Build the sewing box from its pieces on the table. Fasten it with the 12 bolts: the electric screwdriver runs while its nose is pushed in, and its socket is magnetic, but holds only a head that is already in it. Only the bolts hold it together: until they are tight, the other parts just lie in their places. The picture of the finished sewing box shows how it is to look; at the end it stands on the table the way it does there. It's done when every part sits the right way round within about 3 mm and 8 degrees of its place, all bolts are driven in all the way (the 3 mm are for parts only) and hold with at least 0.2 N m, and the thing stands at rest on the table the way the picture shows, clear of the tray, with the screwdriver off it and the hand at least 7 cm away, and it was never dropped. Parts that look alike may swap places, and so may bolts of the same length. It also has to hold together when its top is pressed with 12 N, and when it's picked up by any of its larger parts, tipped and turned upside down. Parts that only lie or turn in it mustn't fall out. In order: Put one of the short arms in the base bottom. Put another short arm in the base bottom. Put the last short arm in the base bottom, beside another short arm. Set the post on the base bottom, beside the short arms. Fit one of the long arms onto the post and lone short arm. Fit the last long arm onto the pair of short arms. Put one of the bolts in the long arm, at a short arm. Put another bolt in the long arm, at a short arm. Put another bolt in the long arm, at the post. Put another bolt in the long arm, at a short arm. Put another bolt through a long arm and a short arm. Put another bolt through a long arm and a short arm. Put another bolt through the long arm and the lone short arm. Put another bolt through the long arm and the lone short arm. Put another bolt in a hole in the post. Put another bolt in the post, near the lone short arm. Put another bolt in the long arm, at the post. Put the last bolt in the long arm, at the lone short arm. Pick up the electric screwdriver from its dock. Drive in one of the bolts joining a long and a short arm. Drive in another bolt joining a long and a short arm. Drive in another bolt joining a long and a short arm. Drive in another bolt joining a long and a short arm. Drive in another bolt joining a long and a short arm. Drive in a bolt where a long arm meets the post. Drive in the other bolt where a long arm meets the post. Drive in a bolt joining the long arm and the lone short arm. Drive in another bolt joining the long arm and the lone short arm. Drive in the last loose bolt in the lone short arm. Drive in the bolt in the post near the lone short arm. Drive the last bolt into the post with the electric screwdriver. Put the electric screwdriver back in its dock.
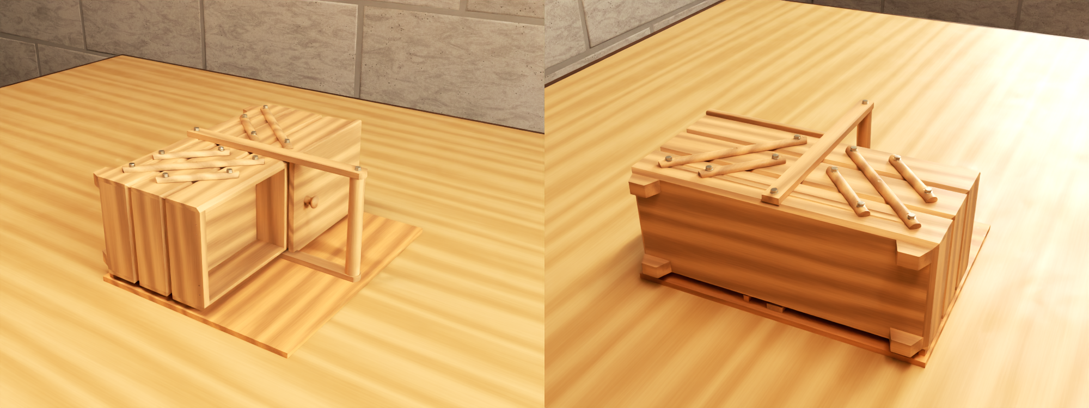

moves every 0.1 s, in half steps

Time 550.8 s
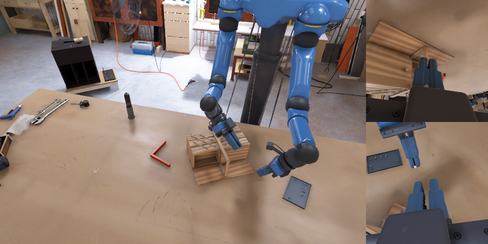C541 R559677412555550433429484431011e548666527 L579697397452584525433483428002e632656458

R532488451479490491500 L430440513512506519500
R525502460485494495500 L440446511511504517500
R519514471 L458460508508502514500
R514516481497500499500 L475476508506502509500
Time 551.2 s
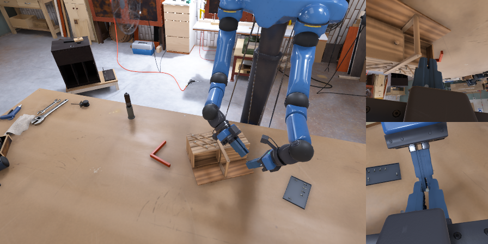C541 R565678404559542431432481429011e549659522 L567687399443576532433480429002e627648455

L489488504
R502502499
hold
hold
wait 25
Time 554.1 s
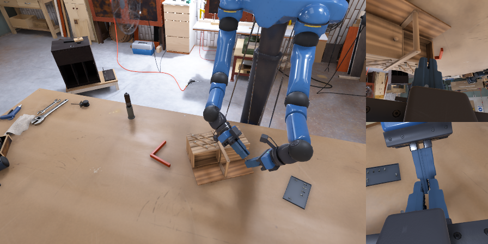C541 R565678403559542431432481430011e549659521 L566686399443575533433480429002e627647454

R502502499
R504506494
R504510490
R503510490
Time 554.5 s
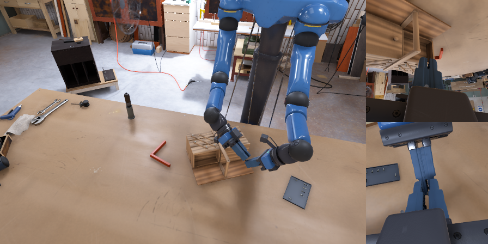C541 R566680402559542431432481430011e549657520 L566686399443575533433480429002e627647454

R502506495
R501502497
hold
hold
R501500502500500500489
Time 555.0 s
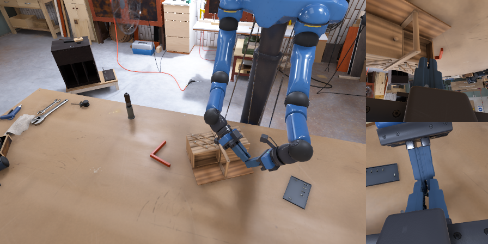C541 R566681401559542431432481430011e549656519 L566686399443575533433480429002e627647454

hold
hold
hold
hold
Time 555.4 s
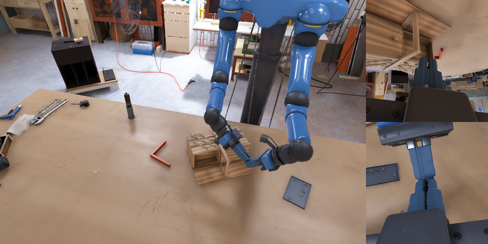C541 R566681401559542431432481429006e549656519 L566686399443575533433480429002e627647454

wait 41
L501500502500500500514
L501500502500500500508
hold
hold
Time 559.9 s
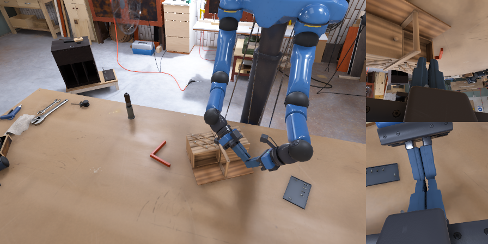C541 R566681401559542431432481430006e549656519 L566686399443575533433480429013e627647454

L502498499
R495492509 L510492492
R487486520503502501500 L520484485
R472494537510508503500 L539486480496498495500
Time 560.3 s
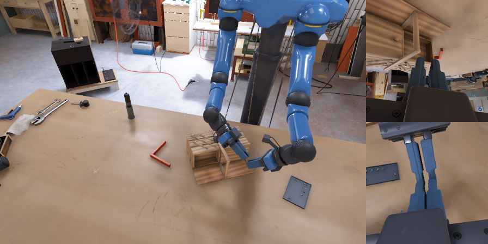C541 R564679403558543431431481430006e549659521 L569685397443575533433481428010e628646453

R460506551519514503500 L558494479493498488500
R452514562524520506500 L569516483487496479500
R446516569526522507500 L570540487483494474505
R442518575529524508500 L574552492483494473500
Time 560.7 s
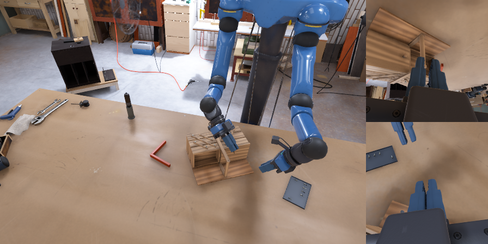C541 R554682416547556432422489438006e548669530 L583688393453585524433484428010e632651455

R442520575529524508500 L576550491484494470500
R442520575529522508500 L574550492484494470500
R443518577529522508500 L572552492482494471497
R443516577529524508500 L572552492482494471500
